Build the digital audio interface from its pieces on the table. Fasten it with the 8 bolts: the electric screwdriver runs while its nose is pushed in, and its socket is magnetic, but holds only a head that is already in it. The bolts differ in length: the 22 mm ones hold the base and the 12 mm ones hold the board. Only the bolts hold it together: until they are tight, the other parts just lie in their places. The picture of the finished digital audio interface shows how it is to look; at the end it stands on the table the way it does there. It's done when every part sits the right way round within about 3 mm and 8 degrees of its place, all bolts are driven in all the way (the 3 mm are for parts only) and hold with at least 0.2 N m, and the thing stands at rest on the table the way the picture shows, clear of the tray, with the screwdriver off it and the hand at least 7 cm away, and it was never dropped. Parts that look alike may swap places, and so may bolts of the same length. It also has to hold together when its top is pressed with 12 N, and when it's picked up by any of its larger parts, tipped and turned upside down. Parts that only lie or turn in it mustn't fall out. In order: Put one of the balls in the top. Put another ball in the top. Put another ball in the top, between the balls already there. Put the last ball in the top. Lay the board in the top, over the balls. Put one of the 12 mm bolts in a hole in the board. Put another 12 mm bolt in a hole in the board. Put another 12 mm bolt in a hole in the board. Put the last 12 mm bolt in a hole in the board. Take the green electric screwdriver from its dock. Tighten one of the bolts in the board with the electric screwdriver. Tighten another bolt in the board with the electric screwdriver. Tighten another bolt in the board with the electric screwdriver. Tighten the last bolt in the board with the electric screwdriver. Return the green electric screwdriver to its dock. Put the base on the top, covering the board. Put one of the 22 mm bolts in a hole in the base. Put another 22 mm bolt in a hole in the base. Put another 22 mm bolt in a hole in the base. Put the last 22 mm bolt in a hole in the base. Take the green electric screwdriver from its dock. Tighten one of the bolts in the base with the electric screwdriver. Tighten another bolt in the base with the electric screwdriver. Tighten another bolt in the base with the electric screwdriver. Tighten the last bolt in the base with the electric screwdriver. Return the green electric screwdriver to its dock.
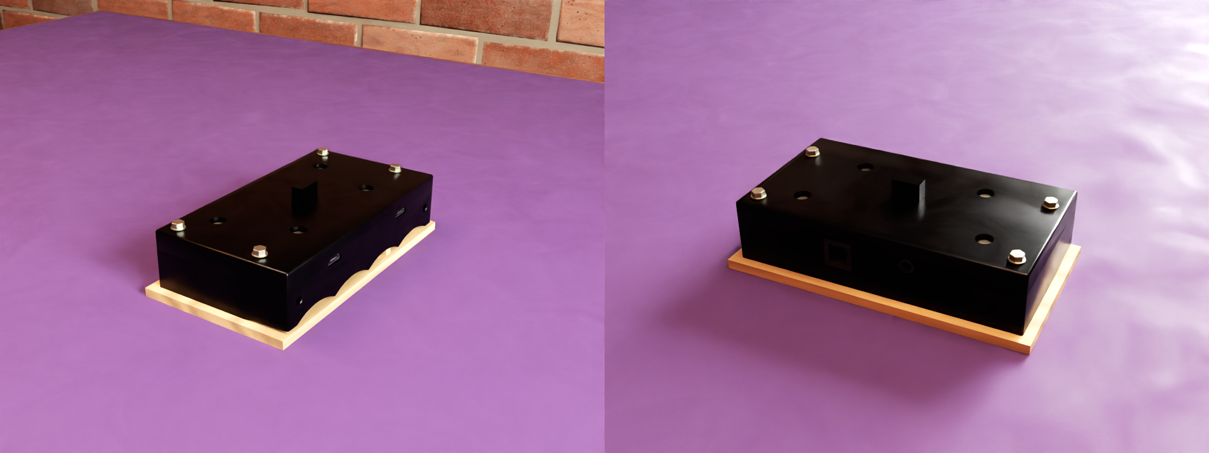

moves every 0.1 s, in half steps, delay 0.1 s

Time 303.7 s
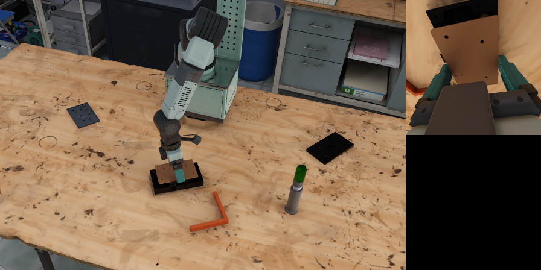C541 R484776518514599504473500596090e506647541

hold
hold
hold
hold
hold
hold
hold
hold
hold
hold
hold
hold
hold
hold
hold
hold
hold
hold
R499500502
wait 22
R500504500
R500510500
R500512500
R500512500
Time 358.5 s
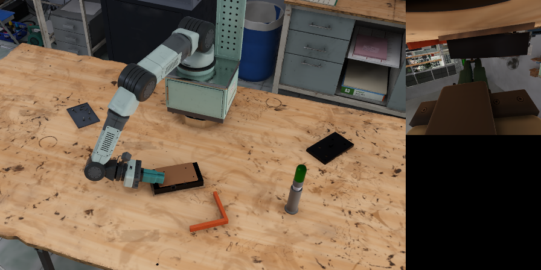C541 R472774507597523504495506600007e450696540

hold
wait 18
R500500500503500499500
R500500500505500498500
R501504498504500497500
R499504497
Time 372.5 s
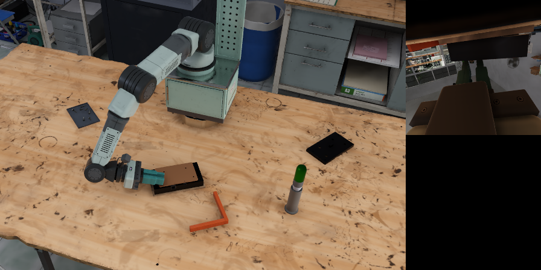C541 R472775507597522505494504600013e450698540

R482476508501506503500e477464513
R473472529501518507500
R463476551501530514500
R456488567502540522500
R448496579504546525500
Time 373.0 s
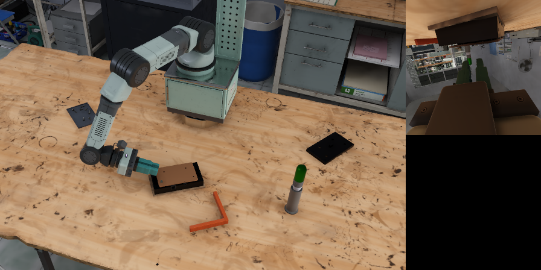C541 R465769515595529489511504599013e445685544

R446500582504548525500
R443500583507548524504
R439502583510548524500
R437502582513550523500
R437504582515550522497
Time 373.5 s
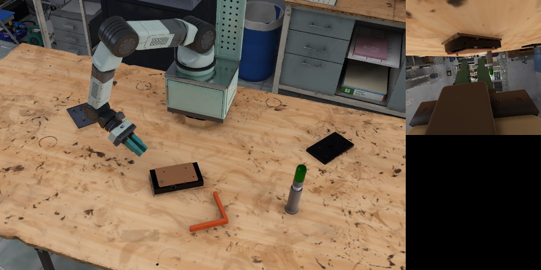C541 R450769536572551453552505585017e436664556

R434504584516550520500e481464544
R431504585517550519500
R430506583520548518500
R426506585521550516500
R427508588522550514500
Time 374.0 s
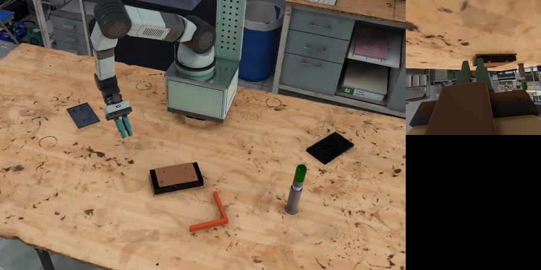C541 R432771559535570437584506553014e430655569

R430508587524550511500
R427508588525550509500e493490521
R423508588526552507504
R424510586527552505500
R423510583528550504500
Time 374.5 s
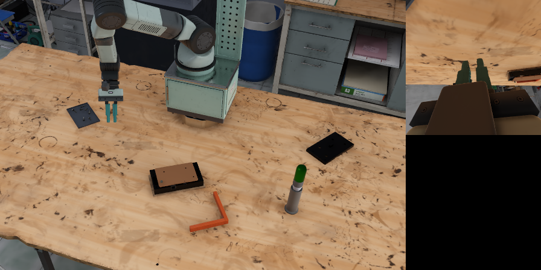C541 R412773582500584446599507511014e426651577

R420512584527550501497
R417514585526552498500
R417514585527552496500
R417512582526552494500
R421510578524550493500e487524500
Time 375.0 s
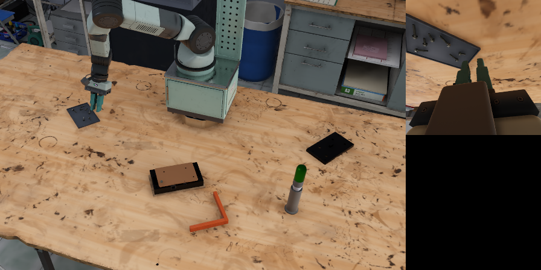C541 R391776605482595473594508466016e424652580

R428510574523546492500
R441510563520538493500
R457508545515528494500
R475506525508516498500
R490502510
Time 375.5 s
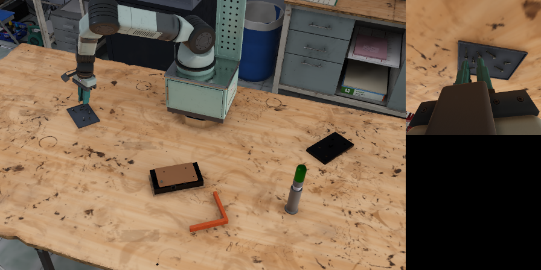C541 R375778621483598495578510438016e420659581

hold
R500500500500500500500
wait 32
R499500497
R493504492500498500500
R489510483500494500500
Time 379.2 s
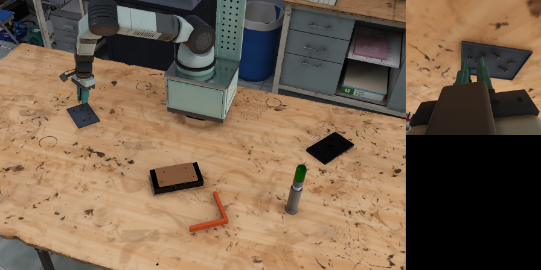C541 R375778621483598496577511437016e420660581

R481518472500490500500
R477522467500488500500
R483528477
R492530489500496500500
R499522497
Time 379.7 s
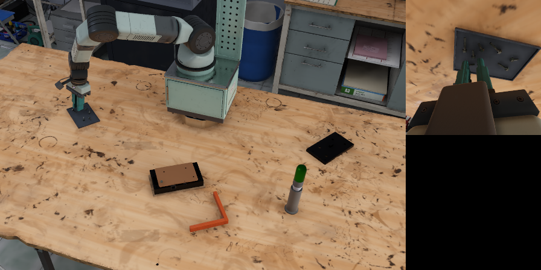C541 R370784615483598494581510443016e419665579

R499514497
R500508500
Re501508494
R500502500
hold
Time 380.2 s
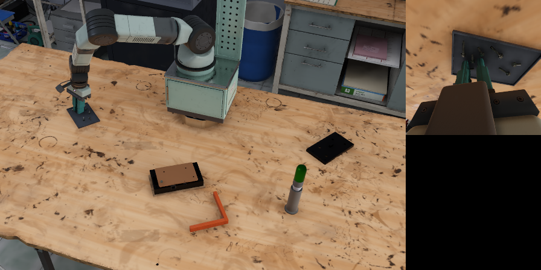C541 R370787615483598494582510443016e418668579

hold
R500500500500500500484
hold
hold
hold
hold
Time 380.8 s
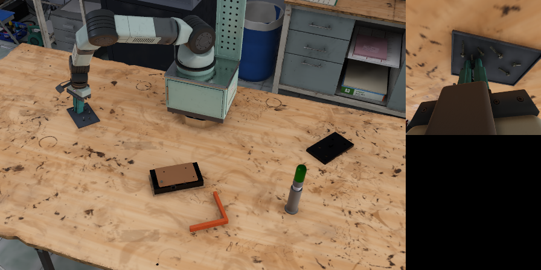C541 R370787615484598494582510443008e418669579

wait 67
R500496500
R501484498
R508472489496494503500
R527466462488480505500
R549468440481466510500
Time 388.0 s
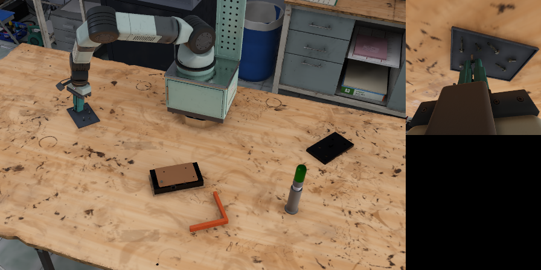C541 R371784614483598493582510444008e419666578

R566476424475458512500
R577482417471454512500e515466501
R578484415468454508500
R579484413467452507500
R579486418469454503500
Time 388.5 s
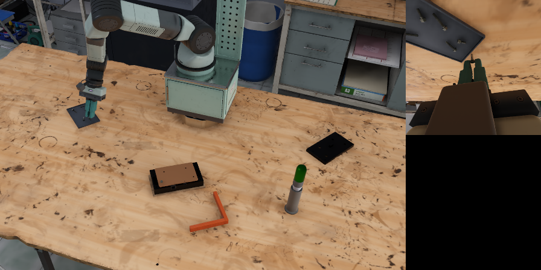C541 R390777592482591462597510479008e423654579

R582484417467452502500
R583484418468452501500
R582486421468452496500
R585488419468452492500e499518486
R585488419469452490500
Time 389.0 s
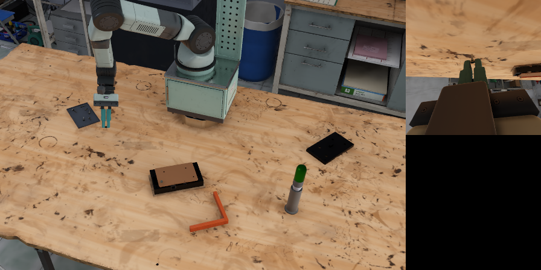C541 R412773571505575434598510519008e424654580

R585490419469452490500
R583490422470454488500
R587490424472454485500
R588490427474452481500
R589490428475452479500e513538455
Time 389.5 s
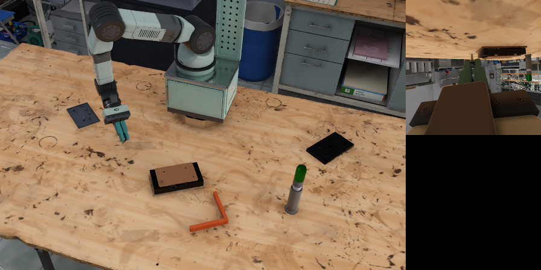C541 R435770550543553427582510556008e424660574

R586490433477454479500
R585492432478454477500
R583494431479454475500
R582496433480454473500
R577498437484454475500e531562447
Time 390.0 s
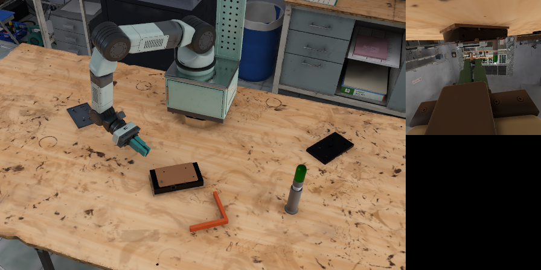C541 R457768531580527446554510584008e428672562

R572500443486458476500
R558504456490470481500
R534514475495484488500
R516518488498492495500
R504512497
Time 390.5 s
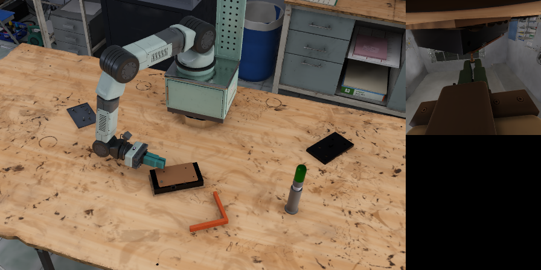C541 R472770520595508469530511595008e435686551

hold
hold
hold
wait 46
R500506500
R498510499
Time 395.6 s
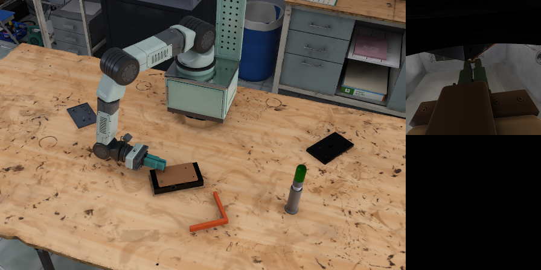C541 R472771520595508470529511595008e435688551

R498508499
hold
hold
hold
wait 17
R500500500502500496500
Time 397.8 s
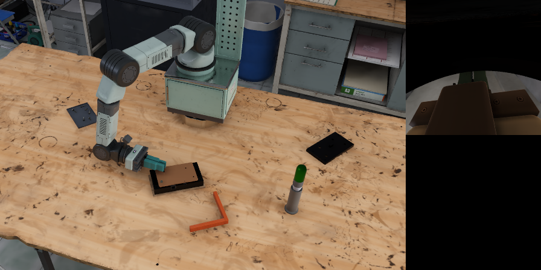C541 R472772520595508470529511595008e435690551

R500500500503500495500
hold
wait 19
R500502500
R500504500
R500508500
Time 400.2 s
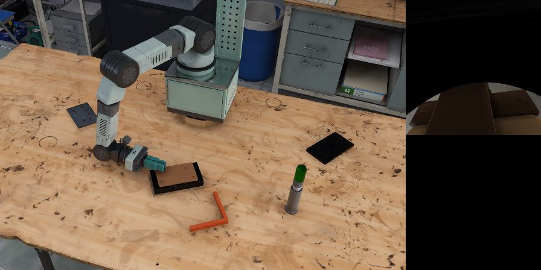C541 R472773520595506470529509595008e435691551

R500508500
R500508500
hold
hold
hold
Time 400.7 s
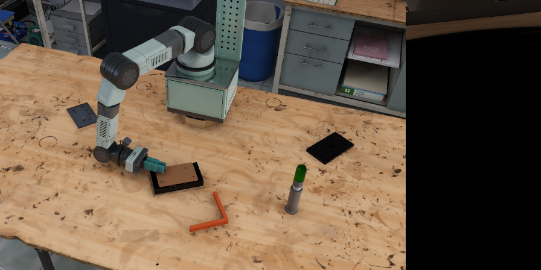C541 R472774520595506470529509595008e435693551

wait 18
R499500497499500502500
hold
R500504500
R502506501
hold
hold
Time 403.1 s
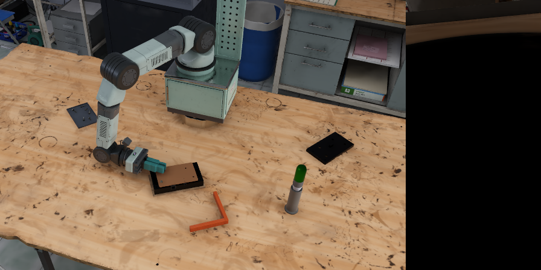C541 R472775520595506470529510595008e435693551

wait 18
R500504500
R500502500
R500500500500500500500
R499500502501500498500
R499502502502500496500
R499504502
R500504500
